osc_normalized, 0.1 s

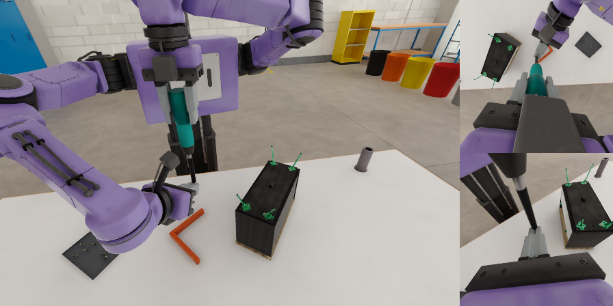R 441 -78 981, -66 56 -50, 64 76 0, 2. L 431 -71 1168, 1 0 -100, -42 -91 0, 36. Base. Camera 824 -102 1334, -79 25 -56, 33 94 -4

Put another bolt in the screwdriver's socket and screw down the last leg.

[0.000, 0.000, 0.000, -0.005, -0.004, 0.004, 0.67, 0.000, 0.000, 0.000, 0.000, 0.000, 0.000, 0.99, 0.000, 0.000, 0.000]
